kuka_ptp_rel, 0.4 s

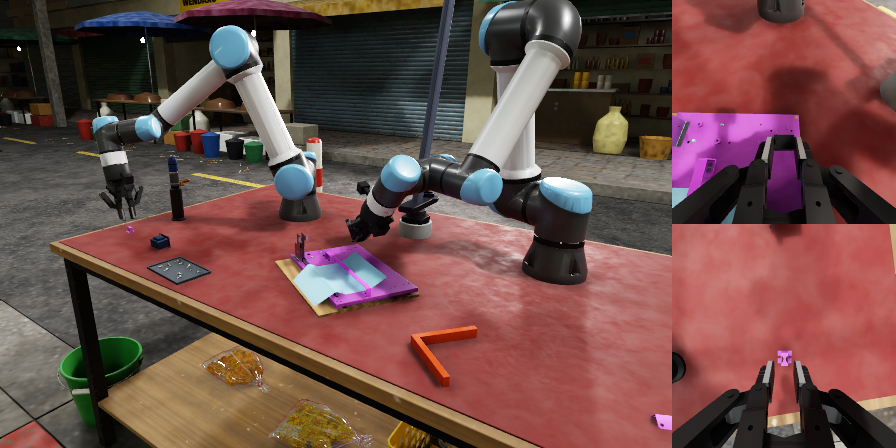R joints -56 24 104 117 79 -136, 509 -761 63, 4 26 -97, 98 -18 0, 22. L joints 26 11 134 139 47 -96, 282 -20 79, -36 -59 -73, -87 50 2, 23. Camera 1262 600 482, -77 -55 -31, -58 81 0

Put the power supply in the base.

L: PTP_REL {A1 2.47, A2 4.26, A3 0.15, A4 7.00, A5 -1.35, A6 2.77}
L: GRIP(0.0)
